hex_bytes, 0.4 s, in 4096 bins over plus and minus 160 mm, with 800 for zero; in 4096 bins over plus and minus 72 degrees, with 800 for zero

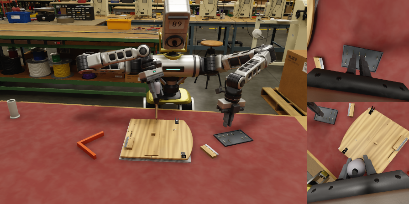R 23 455 1063, 31 91 -29, -69 0 -72, 33. L 339 565 987, -3 100 2, 96 2 29, 10. Base. Camera 628, 0 42 91, 100 0 0

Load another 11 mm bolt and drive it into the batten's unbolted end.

800800800800800800C9580483B92B7E67E1795E7B800800800
